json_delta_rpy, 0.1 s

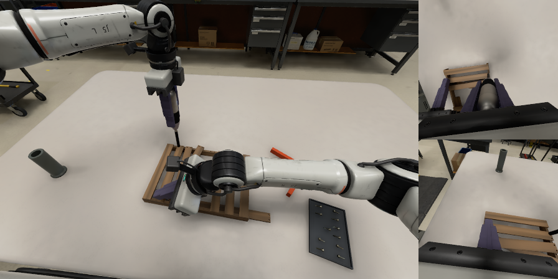R 336 171 47, 5 70 -71, 100 -6 1, 0. L 535 165 160, -4 1 -100, 100 -7 -4, 36. Base. Head 6 48. Camera 146 8 509, 67 8 -74, 11 -99 0

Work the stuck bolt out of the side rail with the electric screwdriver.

{"left": {"position": {"x": 0.8, "y": -0.3, "z": 0.0}, "rotation": {"roll": 0.1, "pitch": 0.3, "yaw": -0.1}, "grip": 0.00}}
